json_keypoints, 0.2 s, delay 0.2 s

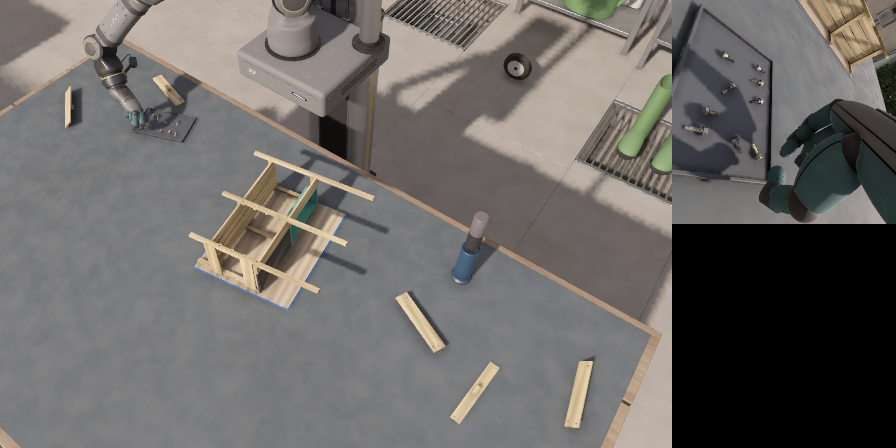R 433 -251 20, 15 -3 -99, 20 98 1, 5, tips 14 27 91, 15 52 92, 6 37 62. Base. Camera 1033 854 1138, -48 -35 -81, -60 80 1
{"arm": {"points": [414.9, -248.1, 138.3, 430.9, -263.4, 19.7, 435.9, -239.1, 19.8], "thumb": [14.5, 27.1, 90.6], "index": [14.8, 52.4, 91.7], "middle": [5.7, 36.6, 62.1]}, "base": [0.0, 0.0, 0.000]}

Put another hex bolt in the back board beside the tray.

{"arm": {"points": [410.7, -246.8, 133.9, 426.7, -262.2, 15.3, 431.8, -237.6, 15.4], "thumb": [14.5, 26.4, 90.7], "index": [14.4, 52.4, 91.1], "middle": [5.7, 36.7, 61.9]}, "base": [0.0, 0.1, 0.000]}
